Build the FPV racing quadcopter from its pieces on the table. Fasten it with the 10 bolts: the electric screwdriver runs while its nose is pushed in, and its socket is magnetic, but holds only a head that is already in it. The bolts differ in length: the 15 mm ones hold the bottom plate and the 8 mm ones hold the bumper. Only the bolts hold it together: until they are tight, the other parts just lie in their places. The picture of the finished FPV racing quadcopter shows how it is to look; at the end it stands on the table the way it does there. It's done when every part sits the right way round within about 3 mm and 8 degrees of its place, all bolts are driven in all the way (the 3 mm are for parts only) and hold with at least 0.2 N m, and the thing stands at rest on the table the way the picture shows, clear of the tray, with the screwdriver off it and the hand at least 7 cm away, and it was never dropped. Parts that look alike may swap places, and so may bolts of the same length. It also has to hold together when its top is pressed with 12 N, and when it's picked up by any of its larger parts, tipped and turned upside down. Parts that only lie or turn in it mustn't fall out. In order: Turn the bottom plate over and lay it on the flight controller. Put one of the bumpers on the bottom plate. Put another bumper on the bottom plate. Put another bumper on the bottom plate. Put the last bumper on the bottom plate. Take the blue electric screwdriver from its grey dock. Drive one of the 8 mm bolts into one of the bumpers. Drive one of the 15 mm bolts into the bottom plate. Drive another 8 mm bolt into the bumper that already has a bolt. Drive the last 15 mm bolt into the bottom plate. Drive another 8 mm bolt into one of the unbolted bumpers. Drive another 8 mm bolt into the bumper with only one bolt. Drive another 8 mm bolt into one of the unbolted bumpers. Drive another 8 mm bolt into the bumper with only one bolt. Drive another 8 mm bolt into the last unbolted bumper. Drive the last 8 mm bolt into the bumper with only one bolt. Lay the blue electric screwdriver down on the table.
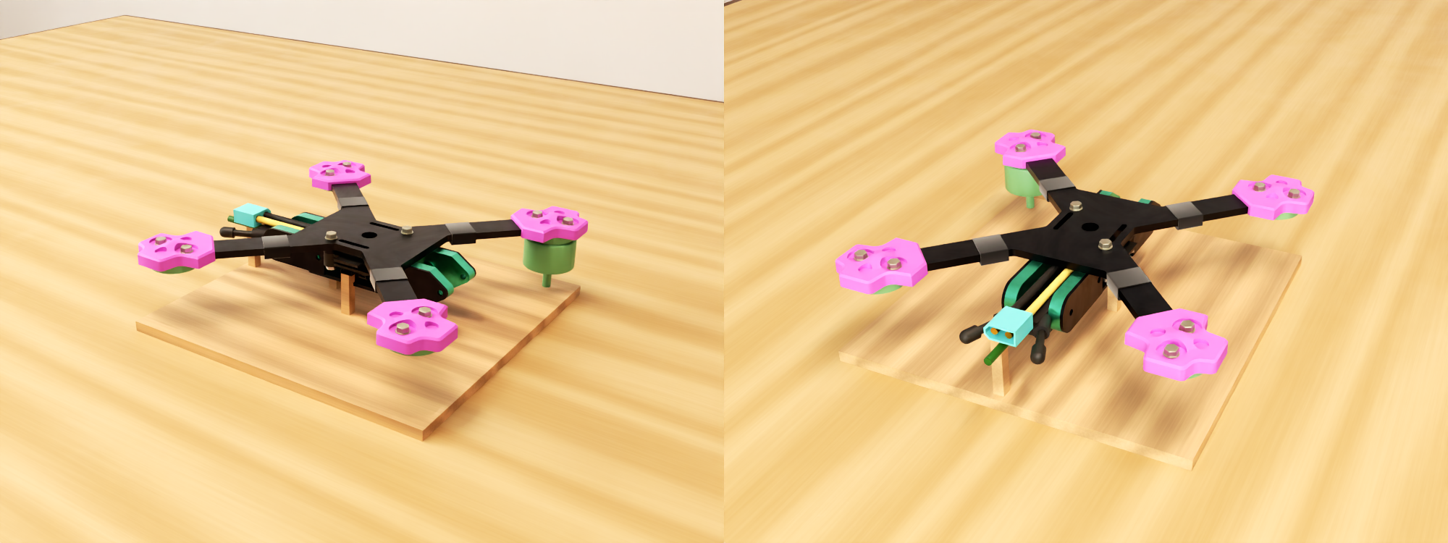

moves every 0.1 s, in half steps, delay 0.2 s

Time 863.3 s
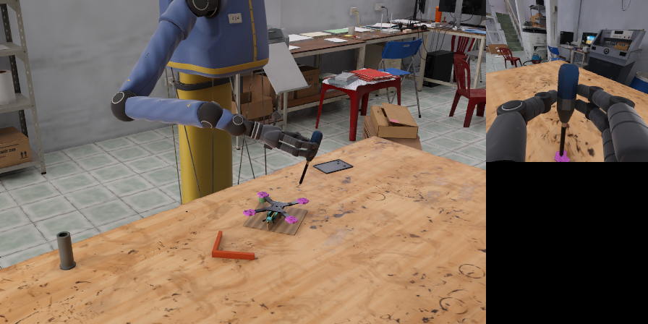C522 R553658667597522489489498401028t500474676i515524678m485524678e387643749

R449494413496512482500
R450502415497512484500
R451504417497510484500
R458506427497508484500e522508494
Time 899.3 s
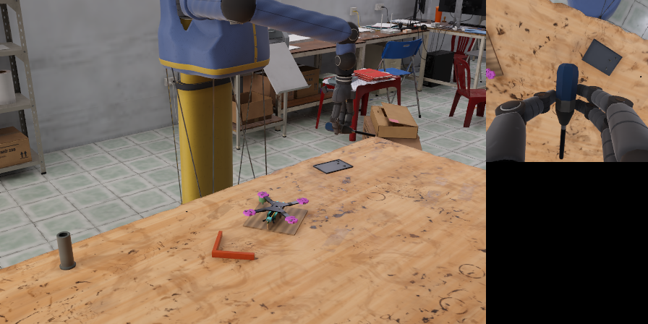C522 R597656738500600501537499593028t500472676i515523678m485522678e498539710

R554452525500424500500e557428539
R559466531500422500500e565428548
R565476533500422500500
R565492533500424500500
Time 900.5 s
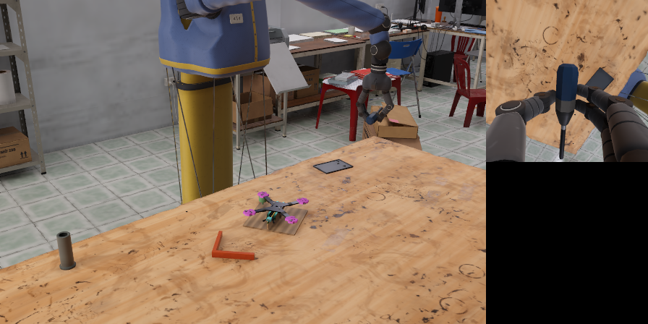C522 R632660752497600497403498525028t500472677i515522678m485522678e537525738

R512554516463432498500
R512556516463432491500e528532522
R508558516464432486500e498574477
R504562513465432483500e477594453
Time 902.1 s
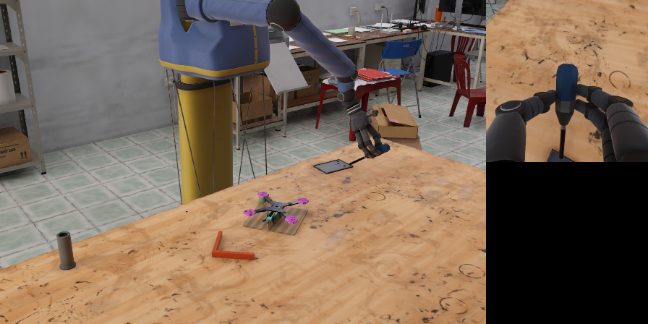C522 R637695757546581464439499421028t500472677i515522678m485522678e535553731

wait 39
Rt500524491
hold
hold
hold
hold
hold
hold
hold
hold
hold
hold
hold
hold
hold
hold
Rm500482493
hold
hold
hold
hold
hold
hold
hold
hold
hold
R499498507500498500500e493512495
R496502511500496500500e486522489
R494504512500494500500e481528485
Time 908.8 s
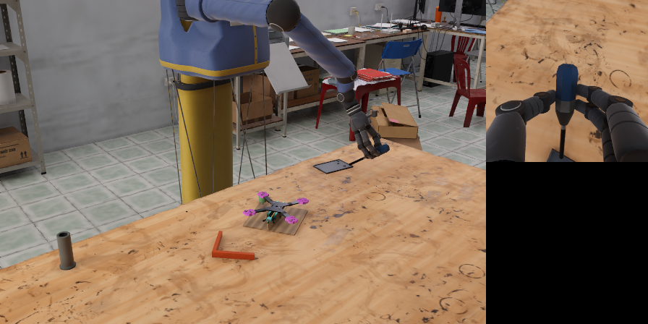C522 R637695757546581464439499421028t500472677i515522678m485522678e534554731

R493504512502494499500e481530485
R492506515
R491500513500498500500
R492498511
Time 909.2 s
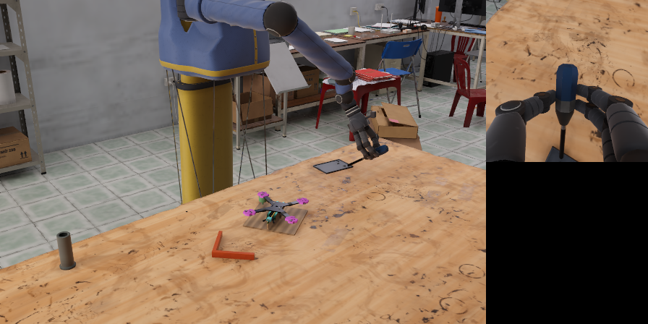C522 R636697760547581466442500419028t500472677i515522678m485522678e531559728

R492502511
R494500510
R493498508
R494498505
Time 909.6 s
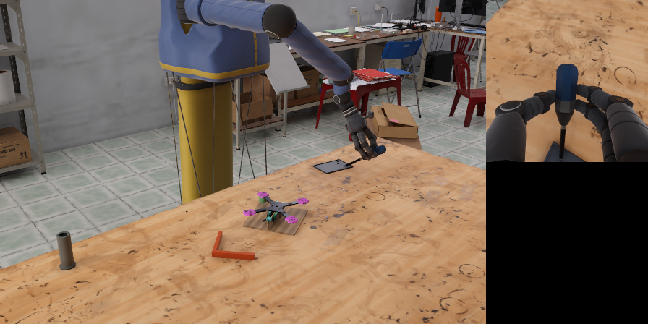C522 R635698761547581466442500418028t500472677i515522678m485522678e531559728

R496498506
R496500506
R498502505
hold
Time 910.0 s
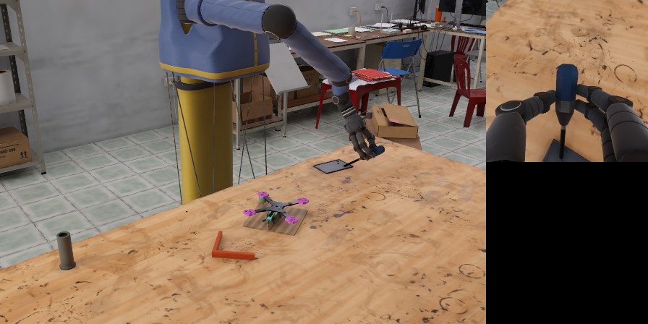C522 R634698762547581466442500418028t500472677i515522678m485522678e531559728

hold
hold
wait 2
R497496504
R495498507
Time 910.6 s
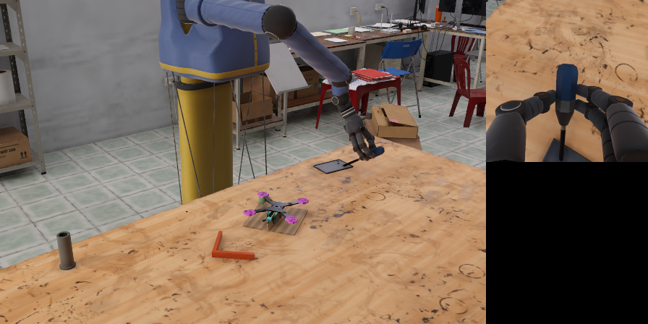C522 R633699762547582466442500418028t500472677i515522678m485522678e531560728

R491500509500500500500
R486500511
R480500514501500502500
R477500516m500482494
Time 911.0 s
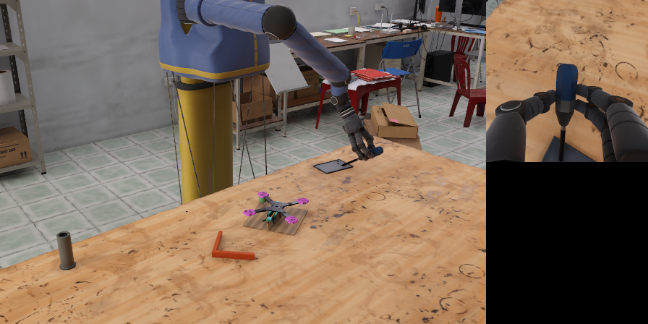C522 R632699763547582467442500418028t500472677i515522678m485522677e531560728

R477498518
R477498518
R477498518501500502500
R477498516
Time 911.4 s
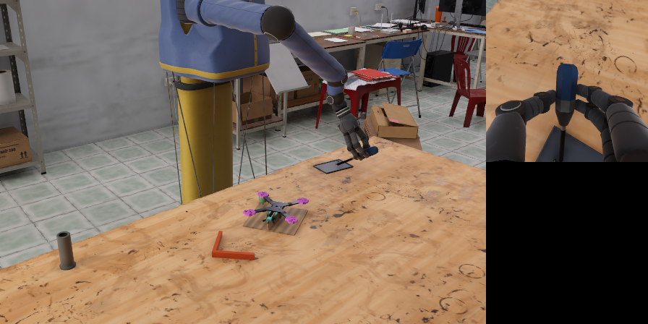C522 R626700767546582467442500418028t500472677i515522678m485522677e530560727

R478498515
R480498514
R482498513501500502500
R484498512
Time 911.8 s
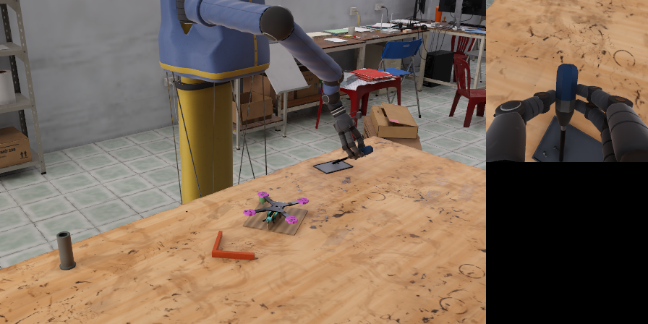C522 R622700769546583468442500418028t500472677i515522678m485522678e529561727

R487498511
R490498507
hold
R496498506501500502500
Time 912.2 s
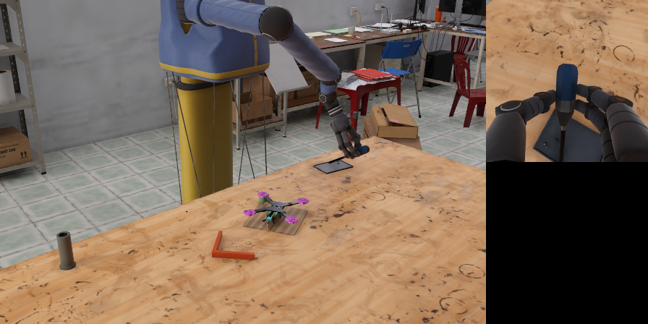C522 R620700770545584468442500418028t500472677i515522678m485522678e528561726

R498502505502500504500
R500504504503500505500
R501506502506500508500
R503508501507500510500
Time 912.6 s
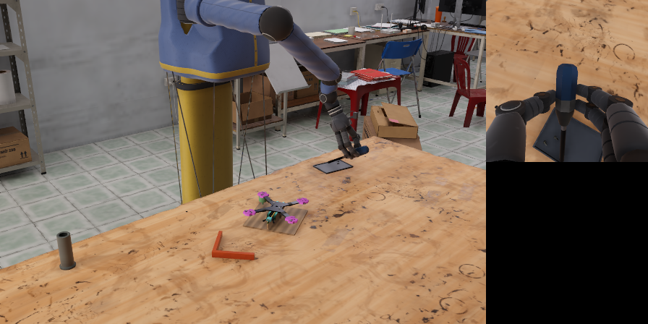C522 R620701771542586470442500418028t500472677i515522678m485522678e529561727

R504512500507500510500
R504510503507500510500
R503506501506502508500
R503498501
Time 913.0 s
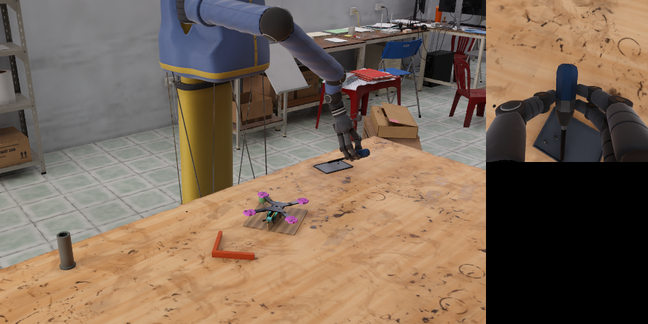C522 R621704770536590475442500418028t500472677i515522678m485522678e529561727

R506492499
R508486498
R513484494
R514482489
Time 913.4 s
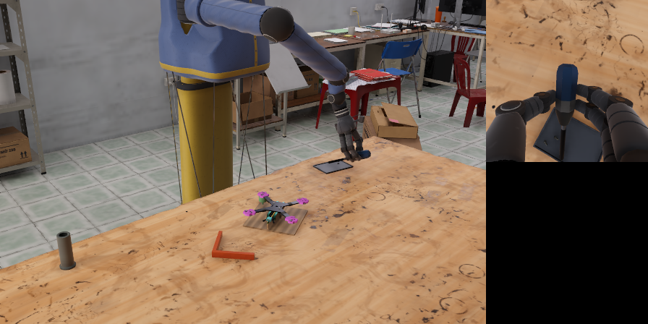C522 R622703769535590475442500419028t500472677i515522678m485522678e529561727

R515484484
R510486480
R507490481
R504492489
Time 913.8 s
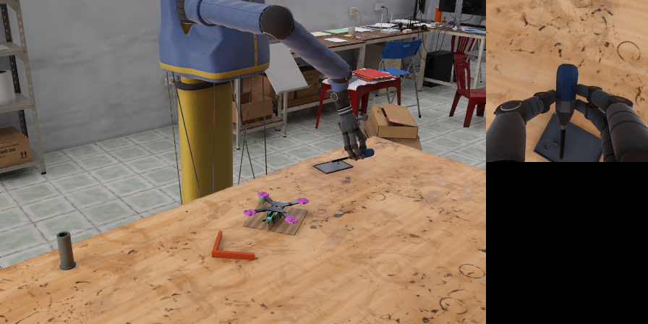C522 R624701765535590475442500419028t500472677i515522678m485522678e528559726

hold
hold
hold
hold
hold
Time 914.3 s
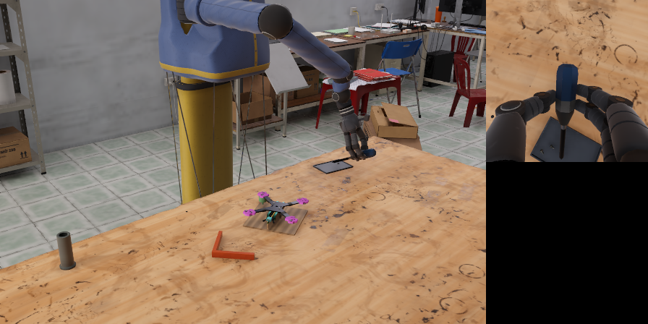C522 R625700764535590475442500419028t500472677i515522678m485522678e528559726

hold
hold
hold
hold
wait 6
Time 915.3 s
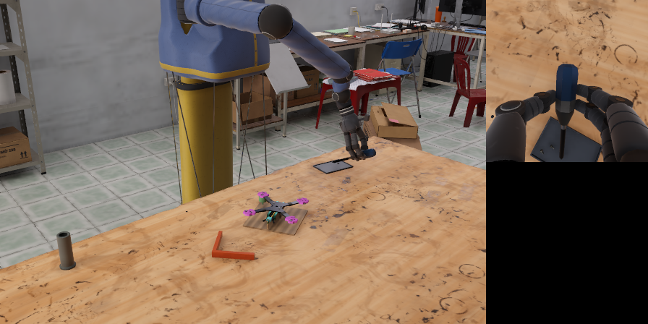C522 R625700764535590475442500419028t500472677i515522678m485522678e528559726

hold
hold
hold
hold
hold
Ri500480493
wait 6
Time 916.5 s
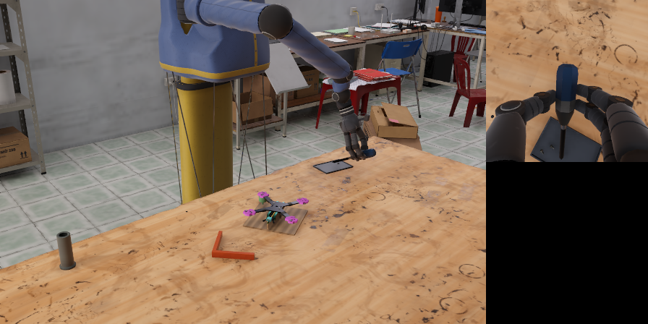C522 R625700764535590475442500419028t500472677i515522678m485522678e528559726

hold
hold
hold
hold
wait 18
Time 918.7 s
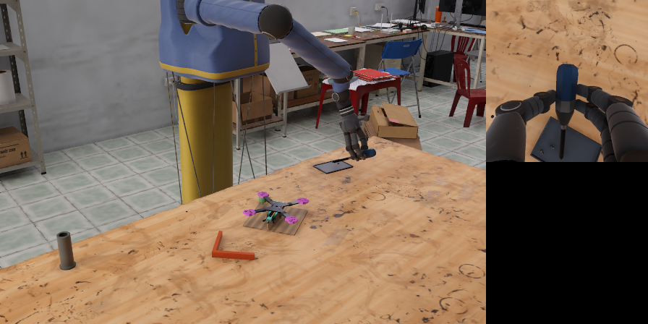C522 R625700764535590475442500419028t500472677i515522678m485522678e528559726

hold
hold
hold
hold
hold
Rm500482493
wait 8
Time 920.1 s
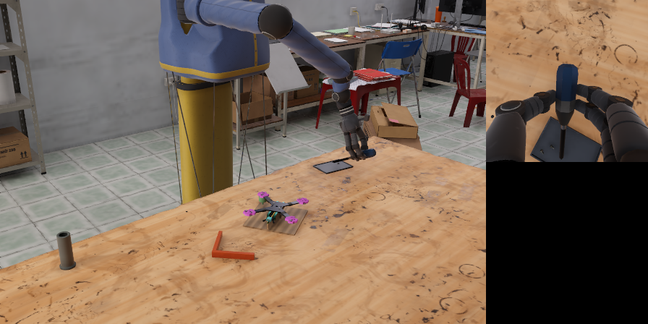C522 R625700764535590475442500419028t500472677i515522678m485522678e528559726

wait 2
R499488503
R499476503
R497462499e494474496
R492452493500502500500
R490452489500510500500
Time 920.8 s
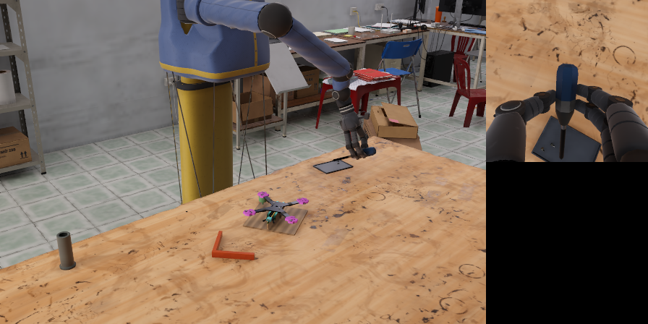C522 R625697764535590475442500419028t500472677i515522678m485522678e527556725

R491460491501520502500
R494460492499534503500
R494454487498548501500
R492444484498560501500
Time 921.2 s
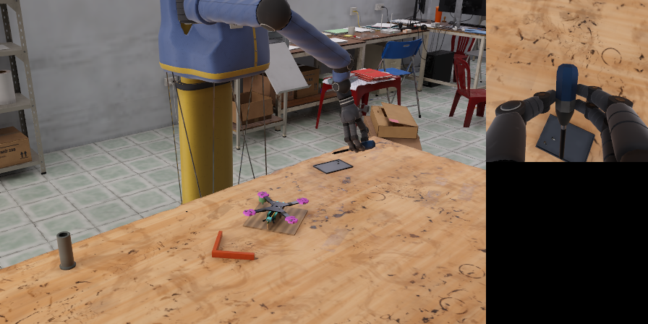C522 R623688761531591471431500428028t500472677i515522678m485522678e527551726

R489434481498570501500e548468539
R485430478499576503500e559430558
R483428475498578501500e562400572
R479434470499578503500e551406569
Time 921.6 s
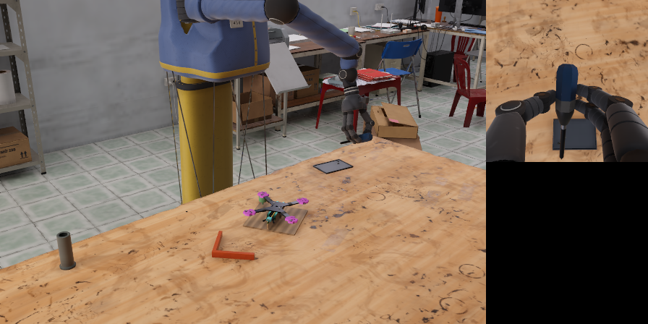C522 R619675755511591459403500475028t500472677i515522678m485522678e536542733

R476434460499578503500e538420560
R471448454499578503500e531432554
R466458448499578503500e522452541
R464462444499578503500e514466529
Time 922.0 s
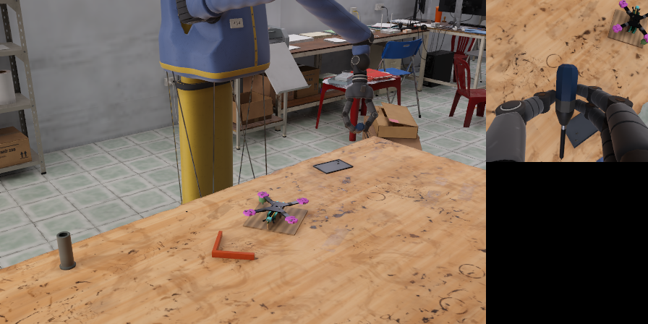C522 R614664748489590459403499523028t500472677i515522678m485522678e543524746

R461470443501578502500e505488511
R463476442498578501500e502498504
R464482440498578501500e497516488
R462492439500576500500e495522485
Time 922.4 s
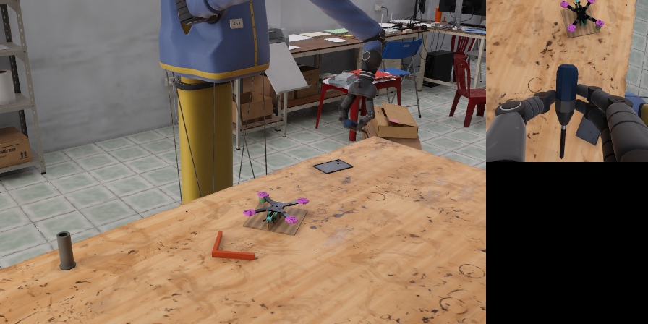C522 R605658736468590471431499572028t500472677i515522678m485522678e544518748

R458496436500576500500e490528478
R459496438500576500500e485534474
R460496439500576500500e484532472
R460498439500576500500
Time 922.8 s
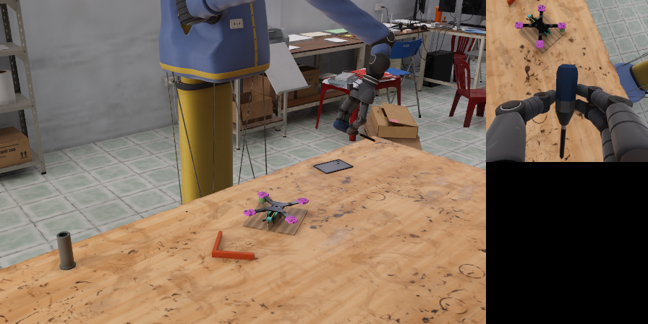C522 R596658721457590496487499599028t500472677i515522678m485522678e540522742

R461496441498574501500e473532462
R455496439501574502500e467530460
R459492438500574500500e459530456
R454492436500576500500e445528451
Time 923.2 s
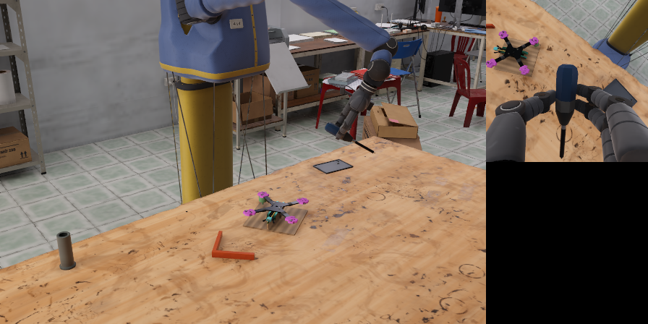C522 R587658709460590519541499591028t500472677i515522678m485522678e532527734

R452490437500576500500
R453488438500576500500
R453490440500576500500e409528440
R453492440500576500500e400522444
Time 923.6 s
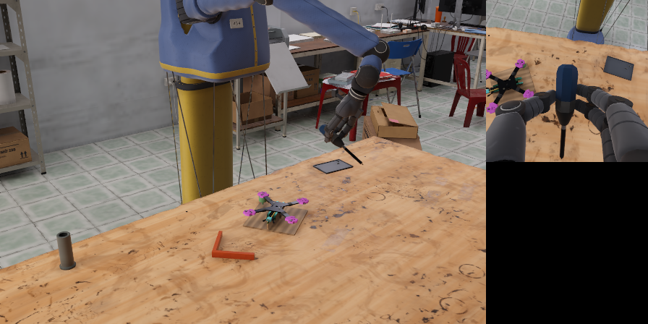C522 R578657695476589538583499555028t500472677i515522678m485522678e515532721

R451494439500574500500
R449498440499574498500
R451496439499576498500
R452496441504576498500e366550458
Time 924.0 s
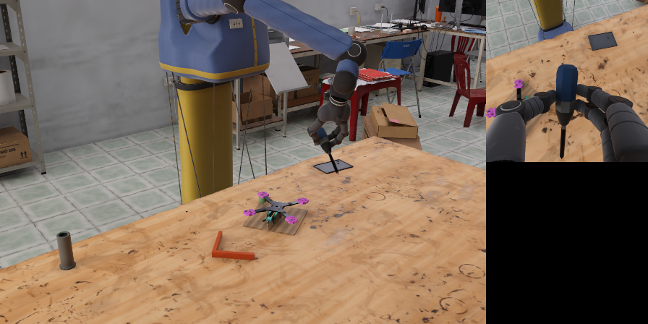C522 R570657684495589545599500510028t500472677i515522678m485522678e489537708

R454496442510574497500
R457498447520568490500
R460500450530564483500
R460502455535558476500
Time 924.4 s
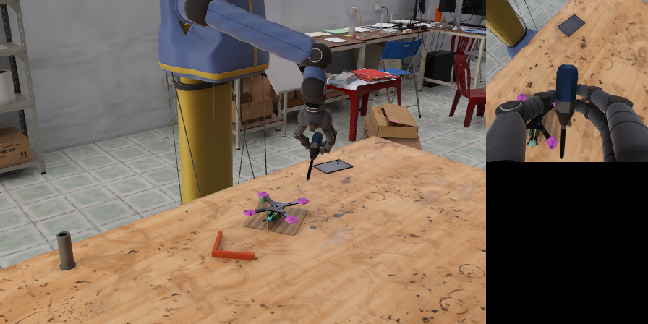C522 R561657671521586547591500458028t500472677i515522678m485522678e460548701

R463502460532554474500
R466502466526550472500
R474500473520544473500
R481500478516538474500i500481493
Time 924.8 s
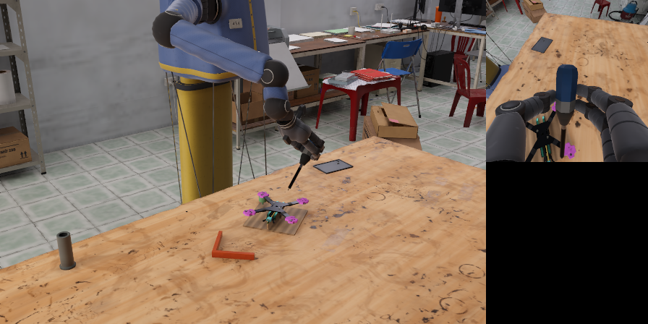C522 R553658660557566549564501424028t500472677i515522678m485522678e432566700

R484500481515534475500
R484500481513532476500
R482500482510532475500
R483498484508530476500
